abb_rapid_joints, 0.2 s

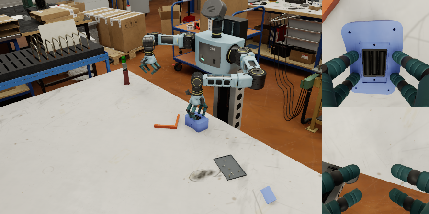R joints 90 59 -75 112 -85 104 -56, 433 -235 166, 0 0 -100, 34 -94 0, 35, tips 19 -26 110, 19 26 110, -19 26 110, -19 -25 110. L joints 83 57 -83 104 -93 92 -136, 473 249 74, 0 0 -100, -100 5 0, 45, tips 19 31 131, 19 -31 131, -19 -31 131, -19 31 131. Torso joints 578. Base. Camera 1422 1207 929, -51 -70 -51, -78 62 -6
T_ROB_R: MoveAbsJ [89.6,58.8,-74.7,112.2,-84.5,104.0,-55.9], vmax, fine, tool0;
T_ROB_R: g_MoveTo 35.2;
T_ROB_R: Set_thumb [18.5,-25.7,110.1];
T_ROB_R: Set_index [18.6,25.8,110.1];
T_ROB_R: Set_middle [-18.6,25.8,110.1];
T_ROB_R: Set_ring [-18.6,-25.4,109.7];
T_ROB_L: MoveAbsJ [83.1,57.1,-83.4,104.1,-93.4,91.7,-136.0], vmax, fine, tool0;
T_ROB_L: g_MoveTo 45.5;
T_ROB_L: Set_thumb [18.5,31.0,131.1];
T_ROB_L: Set_index [18.6,-30.7,131.0];
T_ROB_L: Set_middle [-18.6,-31.3,131.2];
T_ROB_L: Set_ring [-18.6,30.7,131.2];
Set_torso [577.6];
Set_base [0.0,0.0,0.0];

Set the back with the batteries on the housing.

T_ROB_R: MoveAbsJ [89.6,58.8,-74.7,112.1,-84.5,104.0,-56.0], vmax, fine, tool0;
T_ROB_R: g_MoveTo 35.3;
T_ROB_R: Set_thumb [18.5,-26.0,110.6];
T_ROB_R: Set_index [18.6,26.2,110.2];
T_ROB_R: Set_middle [-18.6,25.8,109.3];
T_ROB_R: Set_ring [-18.6,-25.7,109.8];
T_ROB_L: MoveAbsJ [83.0,56.7,-83.5,103.7,-93.5,91.5,-136.6], vmax, fine, tool0;
T_ROB_L: g_MoveTo 45.8;
T_ROB_L: Set_thumb [18.5,31.3,131.2];
T_ROB_L: Set_index [18.6,-30.8,131.2];
T_ROB_L: Set_middle [-18.6,-30.8,131.5];
T_ROB_L: Set_ring [-18.6,31.4,131.4];
Set_base [0.1,-0.2,0.0];
